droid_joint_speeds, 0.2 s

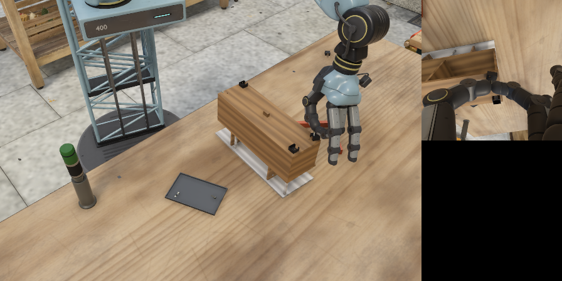R joints -44 56 -29 67 12 65 21, 811 346 950, 4 -23 -97, 100 0 4, 0, tips 0 -13 159, 30 107 170, 0 8 161, -30 107 170. Torso joints 504. Base. Camera 1377 -184 1638, -65 28 -71, 39 92 0

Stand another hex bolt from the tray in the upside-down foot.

[0.01, 0.01, 0.00, 0.01, 0.00, -0.02, 0.00, 1.00, 0.000, 0.000, 0.000, 0.000, 0.000, 0.000, 0.000, 0.000, 0.000, 0.000, 0.000, 0.000, 0.000, 0.000, 0.000, 0.00]
